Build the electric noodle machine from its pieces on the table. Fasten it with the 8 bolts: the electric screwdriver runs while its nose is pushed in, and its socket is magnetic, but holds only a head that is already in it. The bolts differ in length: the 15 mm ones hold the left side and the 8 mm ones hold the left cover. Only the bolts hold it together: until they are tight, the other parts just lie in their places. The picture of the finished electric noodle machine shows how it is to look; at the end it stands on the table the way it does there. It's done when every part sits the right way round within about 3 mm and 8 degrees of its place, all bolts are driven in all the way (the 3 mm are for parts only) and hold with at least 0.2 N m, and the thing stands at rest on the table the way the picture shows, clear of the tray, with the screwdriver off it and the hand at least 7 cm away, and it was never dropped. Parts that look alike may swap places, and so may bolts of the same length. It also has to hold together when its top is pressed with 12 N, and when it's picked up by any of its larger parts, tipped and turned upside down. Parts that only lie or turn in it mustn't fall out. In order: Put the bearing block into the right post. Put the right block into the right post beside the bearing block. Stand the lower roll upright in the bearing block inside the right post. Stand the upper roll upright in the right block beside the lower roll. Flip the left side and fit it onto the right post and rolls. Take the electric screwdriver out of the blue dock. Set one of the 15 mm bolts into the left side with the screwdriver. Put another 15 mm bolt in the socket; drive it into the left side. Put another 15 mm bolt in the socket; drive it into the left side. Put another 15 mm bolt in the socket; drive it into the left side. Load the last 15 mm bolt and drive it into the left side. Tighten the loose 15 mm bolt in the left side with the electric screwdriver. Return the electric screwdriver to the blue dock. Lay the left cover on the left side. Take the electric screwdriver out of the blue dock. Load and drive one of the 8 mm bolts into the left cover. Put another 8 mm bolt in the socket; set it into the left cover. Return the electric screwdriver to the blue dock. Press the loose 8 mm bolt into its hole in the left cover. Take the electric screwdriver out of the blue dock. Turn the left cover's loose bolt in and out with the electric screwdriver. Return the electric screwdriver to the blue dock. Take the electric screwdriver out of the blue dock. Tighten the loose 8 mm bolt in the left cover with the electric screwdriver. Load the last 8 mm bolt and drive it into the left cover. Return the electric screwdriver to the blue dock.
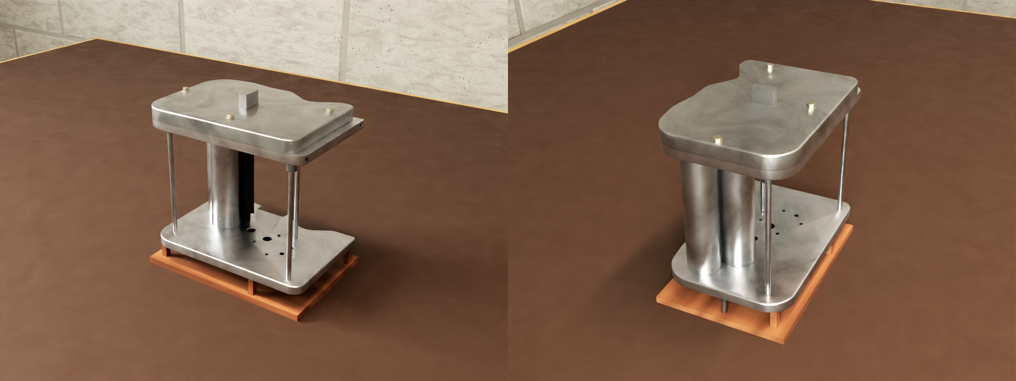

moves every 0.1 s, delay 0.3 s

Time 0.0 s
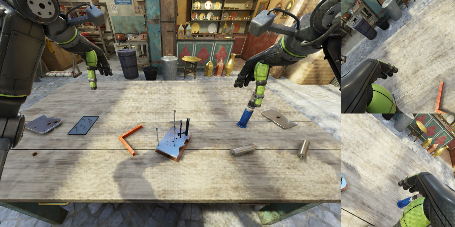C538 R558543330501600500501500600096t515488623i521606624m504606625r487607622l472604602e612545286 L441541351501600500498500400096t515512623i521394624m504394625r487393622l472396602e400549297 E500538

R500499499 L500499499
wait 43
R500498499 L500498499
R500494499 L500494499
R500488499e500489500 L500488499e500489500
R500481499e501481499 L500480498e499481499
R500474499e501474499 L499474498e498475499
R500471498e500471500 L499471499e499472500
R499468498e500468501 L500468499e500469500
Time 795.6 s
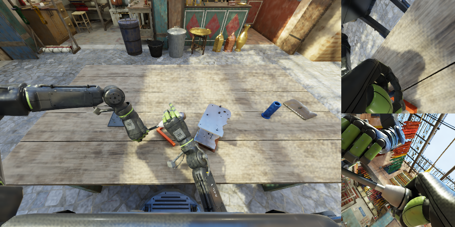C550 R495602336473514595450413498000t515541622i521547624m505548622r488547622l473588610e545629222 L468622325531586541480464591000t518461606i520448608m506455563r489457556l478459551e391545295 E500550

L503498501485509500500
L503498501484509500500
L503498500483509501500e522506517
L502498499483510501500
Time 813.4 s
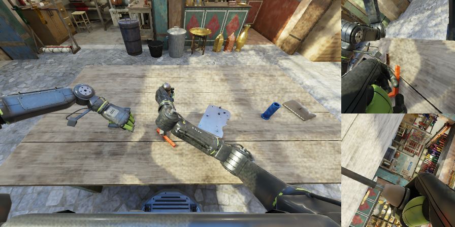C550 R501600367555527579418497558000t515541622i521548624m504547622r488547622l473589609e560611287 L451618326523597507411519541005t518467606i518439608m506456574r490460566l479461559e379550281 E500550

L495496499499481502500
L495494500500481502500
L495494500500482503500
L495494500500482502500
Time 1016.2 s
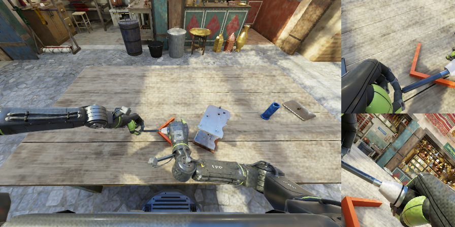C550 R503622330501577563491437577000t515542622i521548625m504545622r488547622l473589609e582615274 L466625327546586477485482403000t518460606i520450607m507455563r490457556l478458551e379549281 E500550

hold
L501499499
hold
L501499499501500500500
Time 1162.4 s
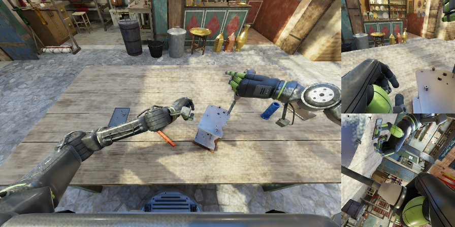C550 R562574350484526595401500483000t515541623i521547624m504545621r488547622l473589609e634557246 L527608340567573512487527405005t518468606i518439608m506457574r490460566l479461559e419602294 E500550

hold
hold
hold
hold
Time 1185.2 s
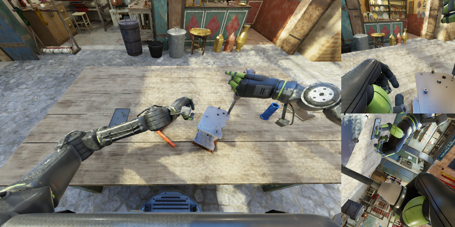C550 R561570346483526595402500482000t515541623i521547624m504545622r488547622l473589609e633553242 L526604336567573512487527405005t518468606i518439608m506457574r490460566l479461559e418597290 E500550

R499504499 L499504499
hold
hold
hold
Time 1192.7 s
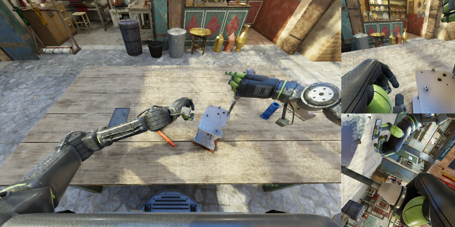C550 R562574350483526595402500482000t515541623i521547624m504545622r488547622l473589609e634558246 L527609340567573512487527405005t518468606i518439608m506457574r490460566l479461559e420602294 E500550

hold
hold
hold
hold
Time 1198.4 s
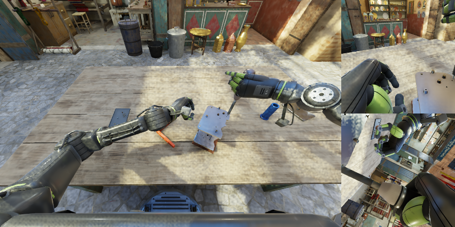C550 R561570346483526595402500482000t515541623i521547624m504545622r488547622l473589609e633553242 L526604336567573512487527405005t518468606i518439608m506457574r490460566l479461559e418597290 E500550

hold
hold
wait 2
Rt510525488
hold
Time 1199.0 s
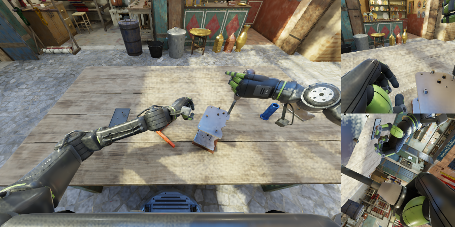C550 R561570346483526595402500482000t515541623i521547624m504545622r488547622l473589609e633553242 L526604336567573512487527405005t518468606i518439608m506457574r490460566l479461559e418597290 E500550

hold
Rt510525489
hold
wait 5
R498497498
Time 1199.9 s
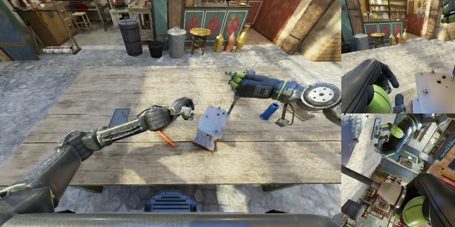C550 R561570346483526595402500482000t515541623i521547624m504545622r488547622l473589609e633553242 L526604336567573512487527405005t518468606i518439608m506457574r490460566l479461559e418597290 E500550

R498497498500500501500
hold
hold
hold
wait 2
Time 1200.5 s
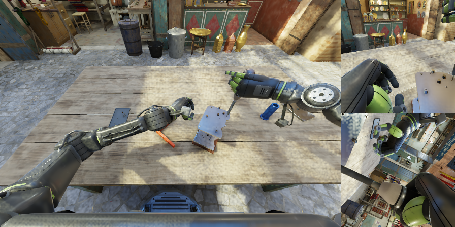C550 R561570346483525595402499482000t515541623i521547624m504545622r488547622l473589609e633553242 L526604336567573512487527405005t518468606i518439608m506457574r490460566l479461559e418597290 E500550

hold
hold
hold
hold
hold
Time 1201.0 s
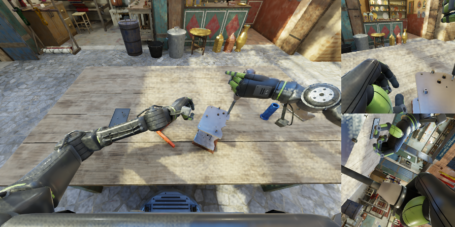C550 R561570346483525595402499482000t515541623i521547624m504545622r488547622l473589609e633553242 L526604336567573512487527405005t518468606i518439608m506457574r490460566l479461559e418597290 E500550

hold
hold
hold
hold
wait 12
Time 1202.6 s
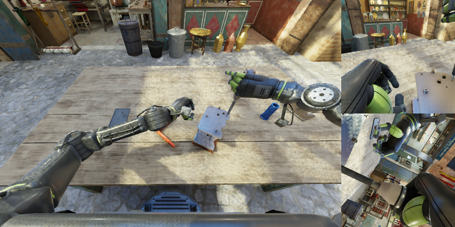C550 R561570346483525595402499482000t515541623i521547624m504545622r488547622l473589609e633553242 L526604336567573512487527405005t518468606i518439608m506457574r490460566l479461559e418597290 E500550

hold
R500499499499500499500
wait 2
R499498499
hold
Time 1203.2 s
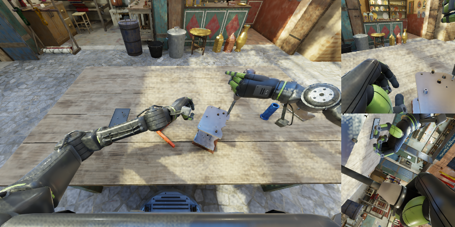C550 R561570346483526595402499482000t515541623i521547624m504545622r488547622l473589609e633553242 L526604336567573512487527405005t518468606i518439608m506457574r490460566l479461559e418597290 E500550

hold
hold
hold
hold
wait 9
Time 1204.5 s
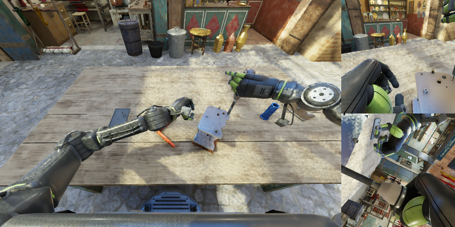C550 R561570346483526595402499482000t515541623i521547624m504545622r488547622l473589609e633553242 L526604336567573512487527405005t518468606i518439608m506457574r490460566l479461559e418597290 E500550

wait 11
R499499500
hold
hold
hold
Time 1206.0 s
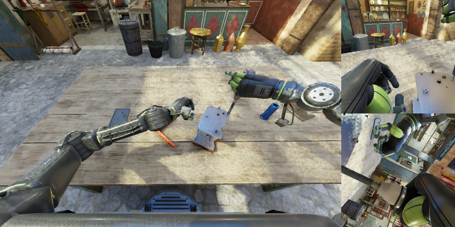C550 R561570346483526595402499482000t515541623i521547624m504545622r488547622l473589609e633553242 L526604336567573512487527405005t518468606i518439608m506457574r490460566l479461559e418597290 E500550

hold
hold
hold
hold
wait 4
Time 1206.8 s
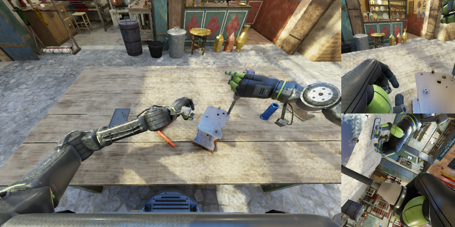C550 R561570346483526595402499482000t515541623i521547624m504545622r488547622l473589609e633553243 L526604336567573512487527405005t518468606i518439608m506457574r490460566l479461559e418597290 E500550

hold
hold
hold
hold
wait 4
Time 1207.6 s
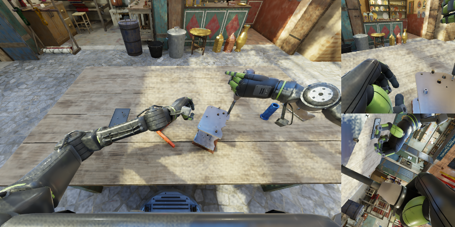C550 R561570346483526595402499482000t515541623i521547624m504545622r488547622l473589609e633553243 L526604336567573512487527405005t518468606i518439608m506457574r490460566l479461559e418597290 E500550

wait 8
R499498498
hold
hold
hold
hold
hold
hold
hold
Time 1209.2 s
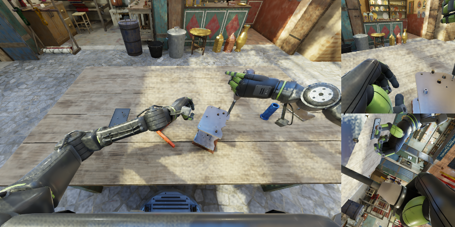C550 R561570346483526595402499482000t515541623i521547624m504545622r488547622l473589609e633553243 L526604336567573512487527405005t518468606i518439608m506457574r490460566l479461559e418597290 E500550

hold
hold
hold
hold
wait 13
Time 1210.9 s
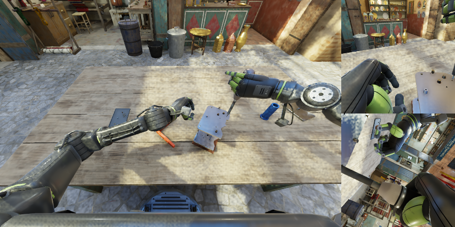C550 R561570346483526595402499482000t515541623i521547624m504545622r488547622l473589609e633553243 L526604336567573512487527405005t518468606i518439608m506457574r490460566l479461559e418597290 E500550

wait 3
R499500498 L499500499
R499503498 L499503499
R499504499e500507500 L499505499e501507501
R499502499 L499504499
hold
hold
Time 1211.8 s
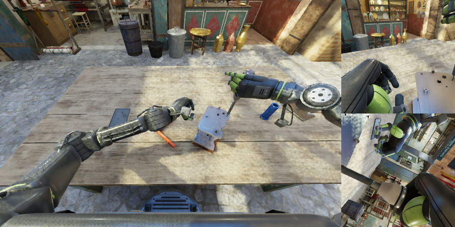C550 R561571346483526595402499482000t515541623i521547624m504545622r488547622l473589609e633553242 L526605336567573512487527405005t518468606i518439608m506457574r490460566l479461559e418598290 E500550

hold
L499499499
hold
hold
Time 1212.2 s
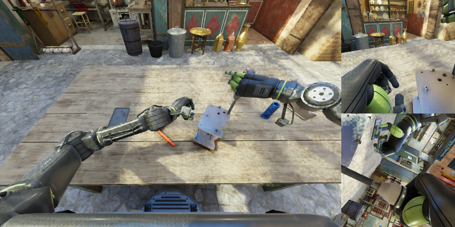C550 R562574350483526595402499482000t515541623i521547624m504545622r488547622l473589609e634557246 L527608340567573512487527405005t518468606i518439608m506457574r490460566l479461559e419602294 E500550

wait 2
R499499499
R499501499
R500504499
R500503498
R499501498
R499500498
hold
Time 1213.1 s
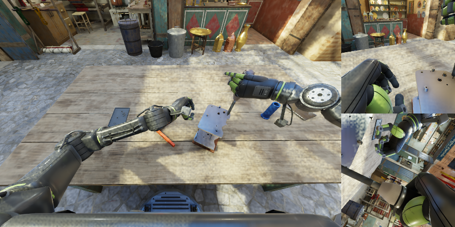C550 R562576350483526595402499482000t515541623i521547624m504545622r488547622l473589609e634558246 L527608340567573512487527405005t518468606i518439608m506457574r490460566l479461559e419602294 E500550

hold
hold
hold
hold
hold
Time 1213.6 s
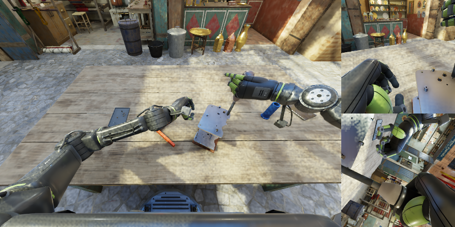C550 R562576350483526595402499482000t515541623i521547624m504545622r488547622l473589609e634558246 L527608340567573512487527405005t518468606i518439608m506457574r490460566l479461559e420602294 E500550

hold
hold
R501499499
R503499499
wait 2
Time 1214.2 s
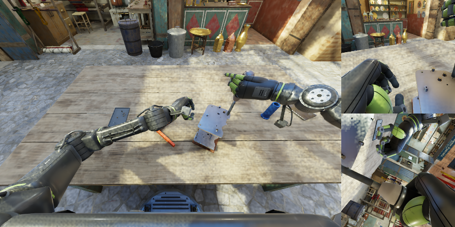C550 R562576350483527595402499482000t515541623i521547624m504545622r488547622l473589609e634558246 L527608340567573512487527405005t518468606i518439608m506457574r490460566l479461559e420602294 E500550

R496499501
R493499503
R494499503501500499500
R497499500
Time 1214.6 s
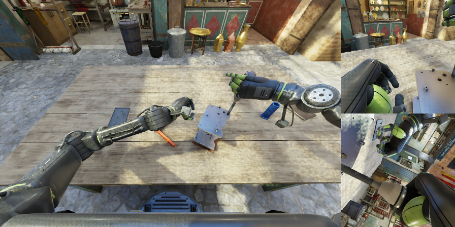C550 R563576350483527595402499482000t515541623i521548624m504545622r488547622l473589609e634558246 L527608340567573512487527405005t518468606i518439608m506457574r490460566l479461559e420602294 E500550

R499499495
R499499491
R498499492
hold
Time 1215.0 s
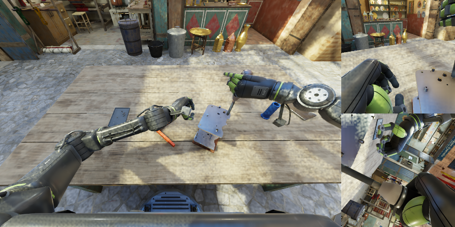C550 R562576351483526595402500483000t515541623i521547624m504545622r488547622l473589609e634558248 L527608340567573512487527405005t518468606i518439608m506457574r490460566l479461559e420602294 E500550

hold
hold
hold
hold
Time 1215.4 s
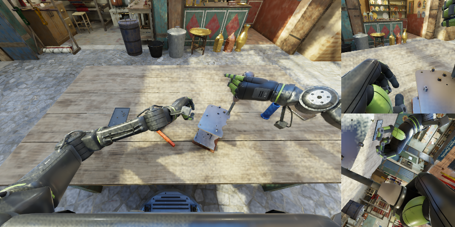C550 R562576349483526595402500483000t515541623i521547624m504545622r488547622l473589609e634557246 L527608340567573512487527405005t518468606i518439608m506457574r490460566l479461559e420602294 E500550

hold
hold
hold
hold
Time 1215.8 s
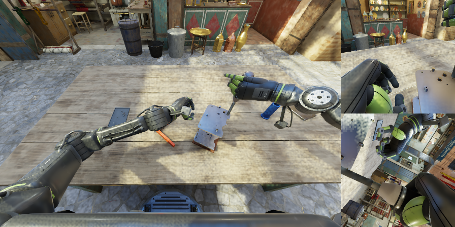C550 R562576349483526595402500482000t515541623i521547624m504545622r488547622l473589609e634557246 L527608340567573512487527405005t518468606i518439608m506457574r490460566l479461559e420602294 E500550

R499499499
R500499501
R501500503
hold
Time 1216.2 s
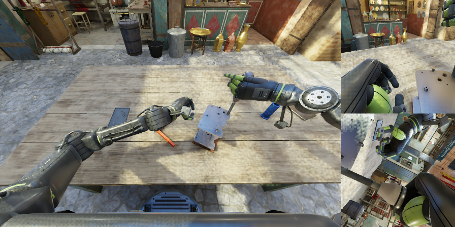C550 R562576349483526595402500482000t515541623i521547624m504545622r488547622l473589609e634557246 L527608340567573512487527405005t518468606i518439608m506457574r490460566l479461559e420602294 E500550

hold
R499499499
hold
hold
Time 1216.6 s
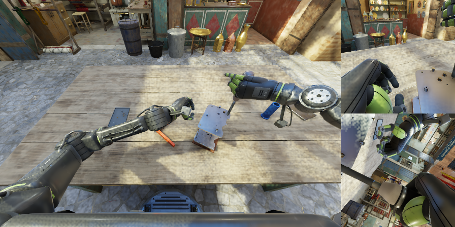C550 R562576350483526595402500482000t515541623i521547624m504545622r488547622l473589609e634558246 L527608340567573512487527405005t518468606i518439608m506457574r490460566l479461559e420602294 E500550

hold
hold
hold
hold
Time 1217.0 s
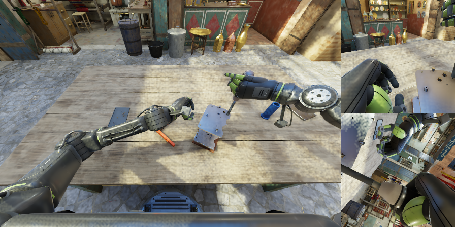C550 R562576350483526595402499483000t515541623i521547624m504545622r488547622l473589609e634558246 L527608340567573512487527405005t518468606i518439608m506457574r490460566l479461559e420602294 E500550

hold
hold
hold
hold
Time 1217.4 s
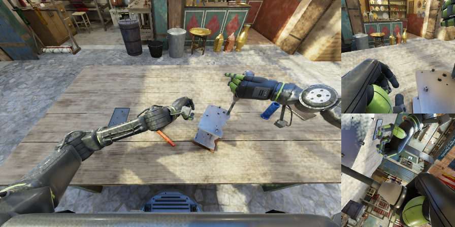C550 R562576350483526595402499483000t515541623i521547624m504545622r488547622l473589609e634558246 L527608340567573512487527405005t518468606i518439608m506457574r490460566l479461559e420602294 E500550

hold
hold
hold
hold
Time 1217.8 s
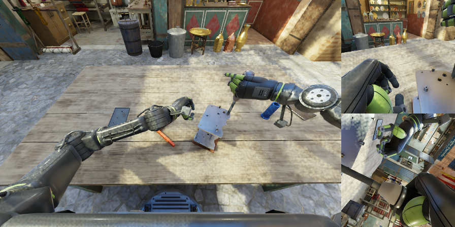C550 R562576350483526595402499483000t515541623i521547624m504545622r488547622l473589609e634558246 L527608340567573512487527405005t518468606i518439608m506457574r490460566l479461559e420602294 E500550

hold
hold
hold
hold
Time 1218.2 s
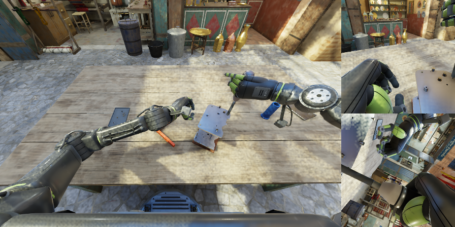C550 R562576350483526595402499483000t515541623i521547624m504545622r488547622l473589609e634558246 L527608340567573512487527405005t518468606i518439608m506457574r490460566l479461559e420602294 E500550

hold
hold
hold
hold
